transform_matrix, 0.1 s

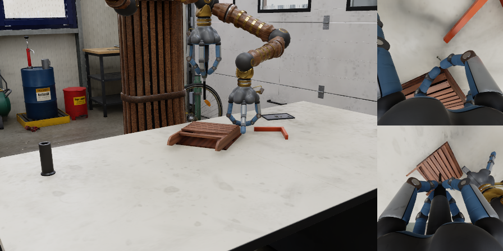R 568 -124 1050, 0 0 -100, 70 71 0, 23, tips 0 -21 178, 21 -1 178, 0 21 179, -21 0 179. L 615 55 794, -1 0 -100, 66 75 0, 7, tips 0 13 163, 146 0 157, 0 -13 163, -146 0 157. Base. Camera 1903 -1074 1266, -81 53 -27, 55 84 -2
right matrix: -0.710 0.704 0.004 0.568 0.704 0.710 -0.003 -0.124 -0.005 0.001 -1.000 1.050; gripper: 0.023; thumb: 0.000 -0.021 0.178; index: 0.021 -0.001 0.178; middle: 0.000 0.021 0.179; ring: -0.021 0.000 0.179
left matrix: -0.751 0.660 -0.005 0.615 0.660 0.751 -0.001 0.055 0.003 -0.004 -1.000 0.794; gripper: 0.007; thumb: 0.000 0.013 0.163; index: 0.146 0.000 0.157; middle: 0.000 -0.013 0.163; ring: -0.146 0.000 0.157
base: 0.000 0.000 0.000

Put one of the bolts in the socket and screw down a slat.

right matrix: -0.710 0.704 0.004 0.567 0.704 0.710 -0.003 -0.124 -0.006 0.001 -1.000 1.051; gripper: 0.008; thumb: -0.004 0.009 0.158; index: -0.018 -0.002 0.149; middle: -0.002 -0.022 0.144; ring: 0.024 -0.001 0.145
left matrix: -0.757 0.653 -0.006 0.615 0.653 0.757 -0.001 0.055 0.004 -0.004 -1.000 0.789; gripper: 0.008; thumb: 0.000 0.013 0.162; index: 0.145 0.000 0.158; middle: 0.000 -0.014 0.163; ring: -0.146 0.000 0.158
